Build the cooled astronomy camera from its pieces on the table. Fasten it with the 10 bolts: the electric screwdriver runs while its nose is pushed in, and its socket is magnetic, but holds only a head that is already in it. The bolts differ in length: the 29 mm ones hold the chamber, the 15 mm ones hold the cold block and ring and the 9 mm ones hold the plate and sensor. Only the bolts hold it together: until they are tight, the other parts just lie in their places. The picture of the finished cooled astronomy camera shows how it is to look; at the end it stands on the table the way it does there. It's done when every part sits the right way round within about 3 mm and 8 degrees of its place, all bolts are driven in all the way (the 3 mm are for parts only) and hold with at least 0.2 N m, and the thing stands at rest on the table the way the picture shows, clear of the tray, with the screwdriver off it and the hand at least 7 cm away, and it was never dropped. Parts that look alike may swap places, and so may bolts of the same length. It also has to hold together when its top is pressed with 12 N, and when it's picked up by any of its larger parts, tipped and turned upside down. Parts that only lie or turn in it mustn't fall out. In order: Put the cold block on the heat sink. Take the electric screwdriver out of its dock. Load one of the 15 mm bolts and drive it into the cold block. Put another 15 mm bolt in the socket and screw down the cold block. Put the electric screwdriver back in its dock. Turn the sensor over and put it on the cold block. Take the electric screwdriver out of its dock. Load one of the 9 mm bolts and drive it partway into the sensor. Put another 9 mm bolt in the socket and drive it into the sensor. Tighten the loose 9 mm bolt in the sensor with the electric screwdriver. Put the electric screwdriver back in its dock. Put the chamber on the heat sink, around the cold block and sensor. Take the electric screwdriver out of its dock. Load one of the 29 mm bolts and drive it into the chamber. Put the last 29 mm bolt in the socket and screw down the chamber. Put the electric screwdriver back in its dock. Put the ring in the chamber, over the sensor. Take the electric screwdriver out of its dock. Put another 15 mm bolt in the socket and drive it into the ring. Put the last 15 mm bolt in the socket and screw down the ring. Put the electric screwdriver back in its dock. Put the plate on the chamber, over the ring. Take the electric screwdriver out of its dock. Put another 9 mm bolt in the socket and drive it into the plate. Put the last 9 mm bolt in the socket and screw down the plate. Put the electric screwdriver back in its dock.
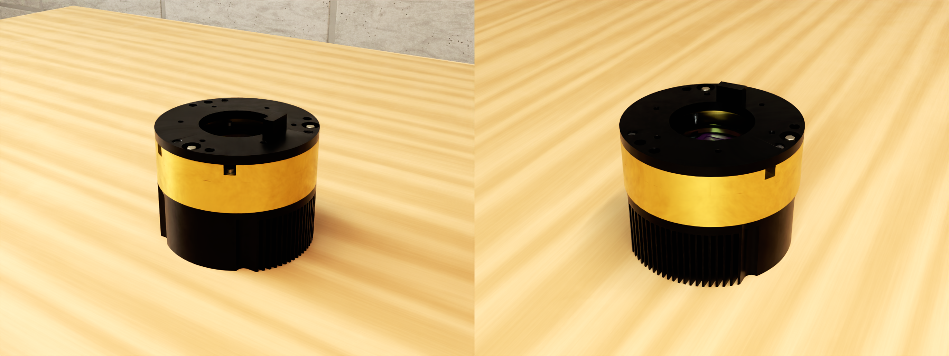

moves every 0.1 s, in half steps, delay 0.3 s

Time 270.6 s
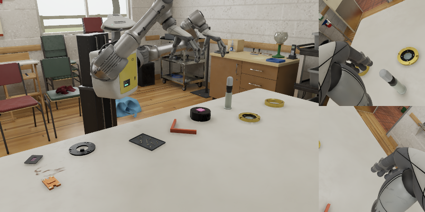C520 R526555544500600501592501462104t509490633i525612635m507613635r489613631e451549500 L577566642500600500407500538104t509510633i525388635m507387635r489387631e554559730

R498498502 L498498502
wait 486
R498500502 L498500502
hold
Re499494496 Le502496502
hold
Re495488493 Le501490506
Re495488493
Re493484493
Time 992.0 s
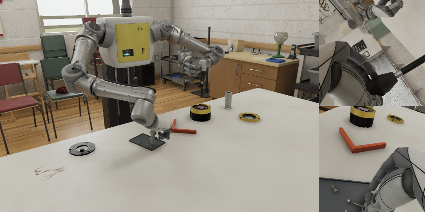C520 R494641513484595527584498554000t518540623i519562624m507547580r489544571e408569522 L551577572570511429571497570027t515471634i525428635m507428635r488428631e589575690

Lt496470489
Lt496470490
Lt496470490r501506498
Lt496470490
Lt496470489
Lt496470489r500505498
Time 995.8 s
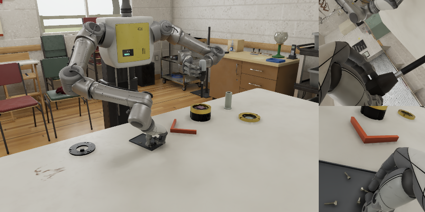C520 R490648516483595524583500556000t518540623i519562624m507547580r489544571e405572523 L551577572570510429571497570027t515471634i525428635m507428635r489428631e589575690

R498502502t500503500i500498500 Lt497470489
Rt501505500i501495500 Lt497470490
R498500502t501505500 Lt497470490
Rt501504500i501496500 Lt497470490
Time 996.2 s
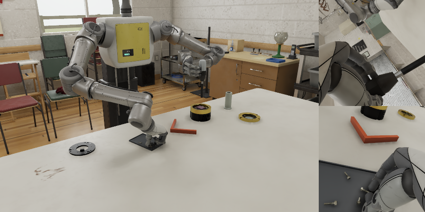C520 R490648516483595524583500556000t518541622i519561624m507547580r489544571e405572523 L551577572570510429571497570027t515471634i525428635m507428635r489428631e589575689

Rt500503499i500497499 Lt497470489
Rt500505498i500496498m500500497r500500498 Lt497470489
Rr500500497 Lt497470489
Rt501506498i501496498m500500496r500500497 Lt497470490
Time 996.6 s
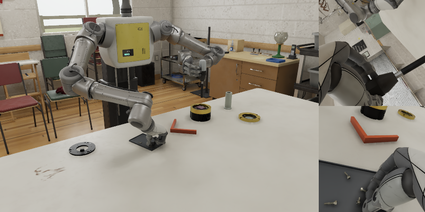C520 R490648516483595524583500556000t519545623i520557624m507547580r489544571e405572523 L551577572570510429571497570027t515471634i525428635m507428635r489428631e589575689

Rm500500497r500500497 Lt497470490
Rm500500497r500500497 Lt497470490
Rt500505498m500500497r500501497 Lt497470489
Rt500505498 Lt497470489
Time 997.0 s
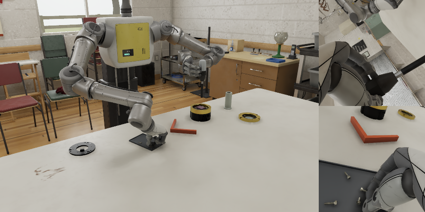C520 R490648516483595524583500556000t519545623i520556623m507548576r489544568e405572523 L551577572570510429571497570027t515471634i525428635m507428635r489428631e589575689

Rt500505498 Lt497470489
Rt500505498e504550527 Lt497470490
Rt500505498 Lt497470490
Rt501506498i501495498m500500499 Lt497470490
Rt500505498i500496498 Lt497470489
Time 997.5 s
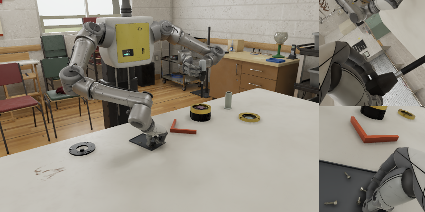C520 R490648516483596524583501556000t519545623i520557623m507548573r489545565e405576525 L551577572570510429571497570027t515471634i525428635m507428635r489428631e589575690

Rt500505498 Lt497470489
R500496502t500505498 Lt497470489
R498488502 Lt497470490
R498478502i501495498 Lt497470490
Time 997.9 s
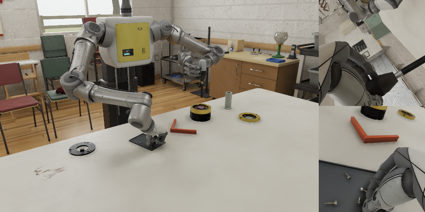C520 R490648516483595524583500556000t519545623i520557623m507548572r489545565e405578527 L551577572570510429571497570027t515471634i525428635m507428635r489428631e589575690

R498474502t500506497r500501499 Lt497470490
R499476504t500507497i501494497m500500498r500501498 Lt497470489
R500484502t500508496i501493496 Lt497470489
Rt500508496m500500497r500501497 Lt497470489
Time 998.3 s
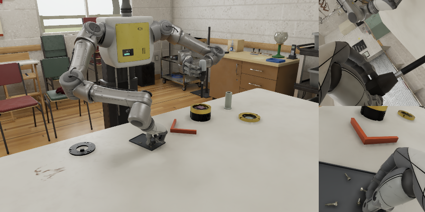C520 R490645516483596524583500556000t519545623i520557624m507548572r489545565e404577526 L551577572570510429571497570027t515471634i525428635m507428635r489428631e589575690

R498496502t500508496m500501498 Lt497470490
Rt500508496m500501498 Lt497470490
R498498502t500508496 Lt497470490
Rt500508496 Lt497470489
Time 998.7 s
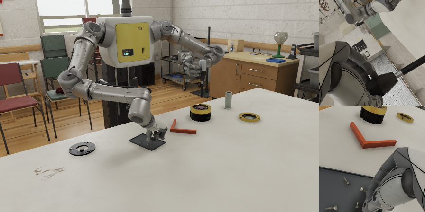C520 R490643516483596524583500556000t519545623i520556623m507548570r489546562e403576525 L551577572570510429571497570027t515471634i525428635m507428635r489428631e589575690

Rt500508496 Lt497470489
Rt500508497 Lt497470489
Rt500508497 Lt497470490
Rt500508497 Lt497470490
Rt500508496 Lt497470490
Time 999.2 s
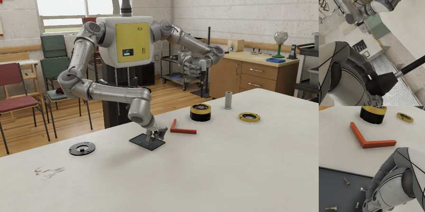C520 R490643516483595524583500556000t519545623i520556623m507549568r489546561e403576525 L551577572570510429571497570027t515471634i525428635m507428635r489428631e589575690

Rt500508496 Lt497470489
Rt500508496 Lt497470489
R498496502t500508497 L494500499500500502500t497470489
R498490502t500508496 L485502492495496505500t497470490
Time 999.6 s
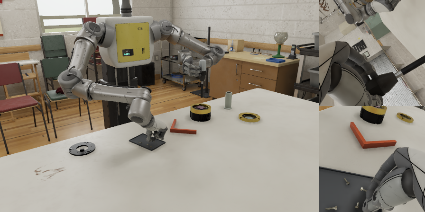C520 R490643516483595524583500556000t519546623i520556623m507549568r489546561e403576525 L551577572570510429571497570027t515471634i525428635m507428635r489428631e589575690

R498484500504504501500t500508496 L473506480490490513500t497470490
R499476496510510502500t500508496 L459512465483486520500t497470490
R499472492514518502500t500508496 L444518455478484525500t497470489e428606428
R499468492520526503500t500508496 L433520449471484530500t497470489
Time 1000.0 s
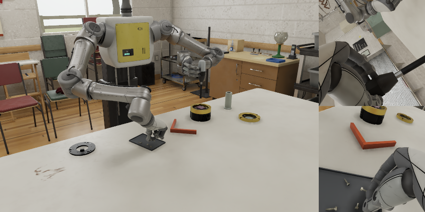C520 R490641516483595526583500555000t519546623i520556623m507549568r489546561e403576525 L548578570572511431569503573027t515471634i525428635m507428635r489428631e586581685

R498466490526532504500t500508496i501493497 L429522447467486531500t497470489e395604433
R498466490530536505500t500508496 L429524447463488531500t497470489
R500466488531538507500t500508496 L431524447459494528500t497470489e404566453
R500468488531538507500t500508496 L433524451460500526500t497470489
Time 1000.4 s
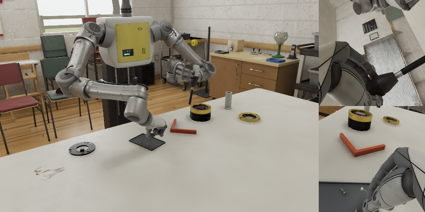C520 R490635515487590541592495540000t519546622i520556623m507549568r489546561e401575525 L536583559577514438556531577027t515471634i525428635m507428635r489428631e567604671

R500468490532538505500t500508496 L438524456460504524500t497470489e441528461
R497468491532538505500t500509496 L445520461462508522500t497470490
R495470493532538505500t500509496e469498503 L458512469469508517500t497470489
R497468493532540505500t500509496 L473508478478508511500t497470489
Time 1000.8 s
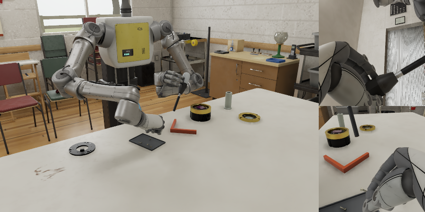C520 R490627513498577563599494511000t519545623i520556623m507549568r489546561e397575525 L521589548576511436545563564027t515471634i525428635m507428635r489428631e549616662

R497470493532540505500t500509496 L484504487487506506500t497470489
R499470496532538505500t500509496 Lt497470489
R497472495530536505500t500509496 Lt497470489
R497474495526532504500t500508496 Lt497470490
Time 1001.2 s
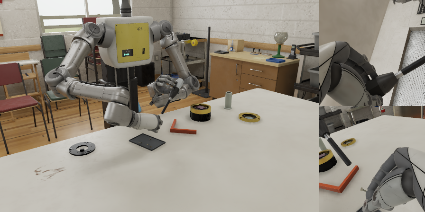C520 R490621511515561578598499481000t519545623i520556623m507549568r489546561e389574526 L514591542572506431541577550027t515471634i525428635m507428635r489428631e545617656

R496478497520526503500t500508496 Lt497470490
R500484500514518502500t500508496 Lt497470490
R500490502508510501500t500509496 Lt497470489
R499496504504504501500t500509496 Lt497469490
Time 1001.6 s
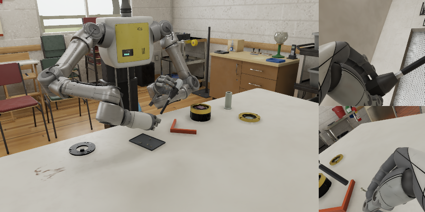C520 R490615510531547583592507462000t519545623i520556624m507549568r489546561e382574527 L514591542571507430541577549027t515471634i525428635m507428635r489428631e545617656

Rt500509496 Lt497469490
Rt500508496 Lt497470490
Rt500508496 Lt497469489
Rt500509496 Lt497469489
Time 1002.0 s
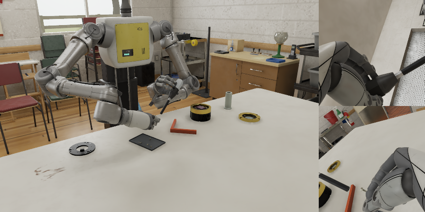C520 R490614510536543583589510456000t519546623i520556624m507549568r489546561e379573528 L514591542571507430541577549027t515472634i525428635m507428634r489428631e545617656

Rt500509496 Lt497469489
Rt500509496 Lt497469489
Rt499509496 Lt497469489
Rt499508496 Lt497469489
Rt499508496 Lt497469489
Rt499509496 Lt497469489
Rt499509496 Lt497469489
Rt499509496 Lt497469489
Rt499509496 Lt497469489
Rt499509496 Lt497469489
Rt499509496 Lt497469489i499514496
Rt499508496 Lt497469489
Rt499508496 Lt497469489
Rt499509496 Lt497469489
Rt499509496 Lt497469489
Rt499509496 Lt497469489
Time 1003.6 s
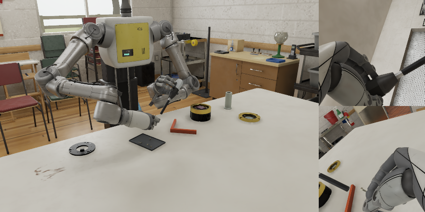C520 R490614510536543583589510456000t519546623i520556624m507549568r489546561e379573528 L514591542571507430541577549027t515472634i526428635m507428634r489428631e545617656

Rt499509496 Lt497469489
Rt499509496 Lt497469489
Rt499509496i501494497 L498494500500500498500t497469489
Rt499509496 L493488495501500494500t497469489
Rt499508496 L485480490502502488500t497469489
Rt499508496 L476472484505506483500t497469489
Rt499508496 L471468477505506479500t497469489
Rt499509496 L469466475506506477500t497469489
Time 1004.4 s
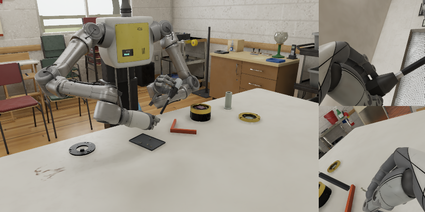C520 R490614510536543583589510456000t519546623i520556624m507549568r489546561e379573528 L513589541571504430545574550027t515472634i526428635m507428634r489428631e545616654

Rt499509495 L473470476505506479500t497469489
Rt499509495 L479480479505506483500t497469489
Rt499509495 L484492483504504488500t497469489
Rt499509495 L489500490t497469489
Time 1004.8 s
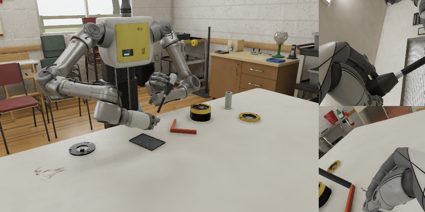C520 R490614510536543583589510456000t519546623i520556624m507549568r489546561e379573528 L507583536569497428557565551027t515472634i526428635m507428634r489428631e545615649

Rt499509495 L493504495500502498500t497469489
Rt499509495 L496504497t498469489
R502496502t499509495 Lt498469489
Rt499509495 Lt498469489
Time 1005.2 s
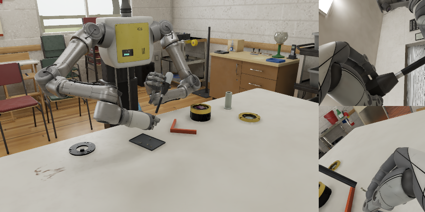C520 R490614510536543583589510456000t519546623i520556624m507549568r489546561e379573528 L504582531567493426562559551027t515472634i526428635m507428634r489428631e545613644

Rt499509495 Lt498469489
Rt499509495 Lt498469489
Rt499509495 Lt498469489
Rt499509495 Lt498469489
Rt499509495 Lt498469489
Rt499509495 Lt498469489
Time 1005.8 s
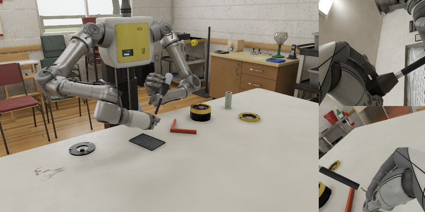C520 R491614510536543583589510456000t519545623i520556623m507549568r489546561e379573528 L503583531567493426563559551027t515472634i526428635m507428634r489428631e545613644

Rt499509495 Lt498469489
Rt499509495 Lt498469489
Rt499509496 Lt498469489
Rt499509496 Lt498469489i498515496
Rt499509496 Lt498469489
Rt499509495 Lt498469489
Rt499509495 L498498502t498469489e501494492
Rt499509495 L496498501t498469489
Rt499509495 L498500502t498469489
Rt499509495 L500500502t498469489
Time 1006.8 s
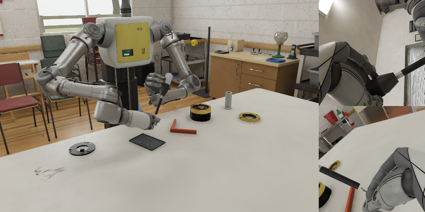C520 R491614510536543583589510456000t519545623i520556623m507549568r489546561e379573528 L503583531567493426563559551027t515472634i526428635m507428634r489428631e545612644

Rt499509495 L500498502t498469489
Rt499509496 L498498502t498469489m500507498
Rt499509496 Lt498469489
Rt499509496 L500500502t498469489
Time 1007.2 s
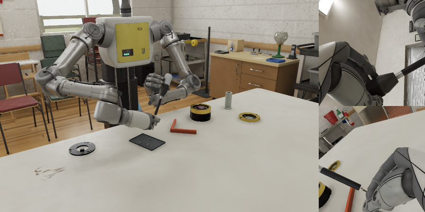C520 R491614509536543583589510456000t519545623i520556623m507549568r489546561e379573528 L503583531567493426563559551027t515472634i526428635m507428634r489428631e545612644

Rt499509495 Lt498469489
Rt499509495 Lt498469489
Rt499509495 Lt498469489
R499496504t499509495 Lt499469489
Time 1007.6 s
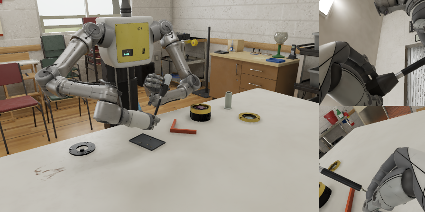C520 R491614510536543583589510456000t519545623i520556623m507549568r489546561e379573528 L503584531567493426563559551027t515472634i526428635m507428635r489428631e544612643

Rt499509495 Lt499469489
Rt499509495 Lt499469489
Rt499509495 Lt499469489
Rt499509495 Lt499469489
Rt499509496 Lt499469489i497515495
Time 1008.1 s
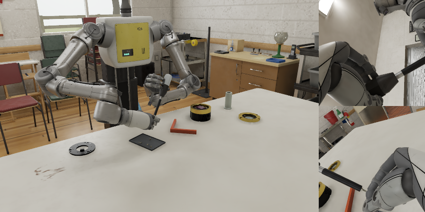C520 R490614510536543583589510456000t519545623i520556623m507549568r489546561e379573528 L503584531566493426563559551027t515472634i526428635m507428635r489428631e544612643

R500498502t499509496 Lt499469489
Rt499509496 Lt499469489
Rt498509495 Lt499469489
Rt498509495 Lt499469489
Rt498509495 Lt499469489
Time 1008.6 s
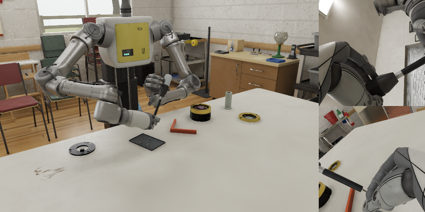C520 R491613510536543583589510456000t519545623i520556623m507549568r489546561e379573528 L503584530566493426563559551027t515471634i525428635m507428635r489428631e544612643

Rt498509495 Lt499469489
Rt499509496i501495498 Lt499469489
Rt499507496i501496498 Lt499469489
Rt499506497i501497499 Lt499469489
Rt499505497 Lt499469489i499515495
Rt499505498i500498499m499500501r500500501 Lt499469489
Rt499505498m499499502r500499502 Lt499469489
Rt499505498m500499503 Lt499469489
Rt499504498r500499502 Lt499469489
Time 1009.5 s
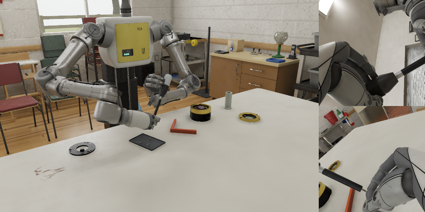C520 R490614510536543583589510456000t519545623i520556624m507549568r489546561e379573528 L503584530566493426563559551027t515471634i525428635m507428635r489428631e544612643

Rt499504498m500500502 Lt499469489
Rt499504498i500498499m500500502r500500502 Lt499469489
Rt499504498 L501496504t499469489
Rt499504498 L503492507t499469489
Rt499504498 L505490507t499469489
Rt499504498r500499500 L505490509t499469489
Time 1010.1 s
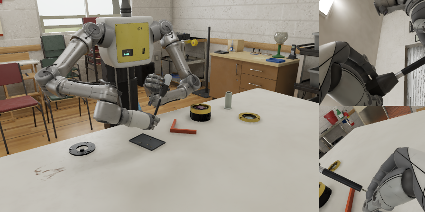C520 R490614510536543583589510456000t519545623i520557624m507547572r489545564e379573528 L503584531567493426563559551027t515472634i525428635m507428635r489428631e544612643

Rt499504498m500500501 L505490509t499469489
Rt499504498 Lt499469489
Rt499504498 L501494504t499469489
Rt499504498 Lt499469489
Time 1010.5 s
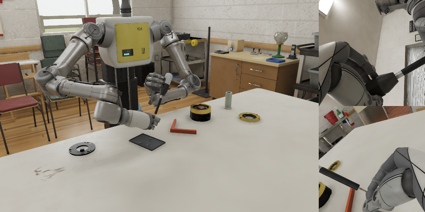C520 R491614510536543583589510456000t519545623i519557624m507547573r489545565e379573528 L503582532566493426563559551027t515472634i525428635m507428635r489428631e545612644

Rt499504498 Lt499469489
Rt499504498 Lt499469489
Rt499504498 Lt500469489
Rt499504498 Lt500469489
Rt499504498 Lt500469489m499508497
Rt499504498 Lt500469489
Rt499504498 Lt500469489
Rt499504498 Lt500469489
Rt499504498 Lt500469489
Rt499504498 Lt500469489
Rt499504498 Lt500469489
Rt499504498 Lt500469489
Rt499504498 Lt500469489
Rt499504498 Lt500469489
Rt499504498 Lt500469489
Rt499504498 Lt500469489
Rt499504498 Lt500469489
Rt499504498 Lt500469489
Rt499504498 Lt500469489
Rt499504498 Lt500469489
Rt499504498 Lt500469489
Rt499504498 Lt500469489
Rt499504498 Lt500469489
Rt499504498 Lt500469489
Rt499504498 Lt500469489
Rt499502499i500499499 L501494504t500469489
Rt500501500i500499500 L505488509t500469489
Rt500499500i500501500 L511482518t500469489
L517480531501502496500t500469489
